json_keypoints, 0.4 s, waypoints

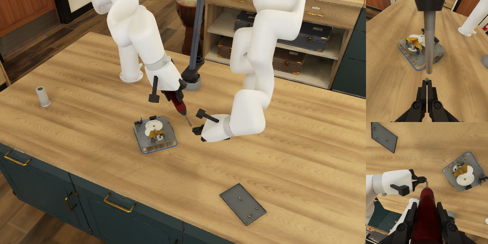R 457 130 1064, -26 25 -93, 0 -97 -26, 36. L 402 211 870, -10 -81 -57, -97 -6 25, 2. Camera 1240 533 1739, -67 -31 -68, -43 90 0
{"right": {"points": [487.7, 100.6, 1175.9, 457.0, 157.6, 1071.1, 457.1, 103.4, 1056.6]}, "left": {"points": [413.8, 308.9, 939.2, 391.6, 210.7, 873.0, 412.8, 212.1, 867.5]}}

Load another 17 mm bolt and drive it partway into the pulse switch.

{"right": {"points": [488.0, 100.2, 1177.1, 457.1, 149.7, 1070.3, 457.1, 110.8, 1059.9]}, "left": {"points": [413.2, 307.5, 938.3, 392.1, 209.4, 871.8, 411.4, 210.7, 866.8]}}
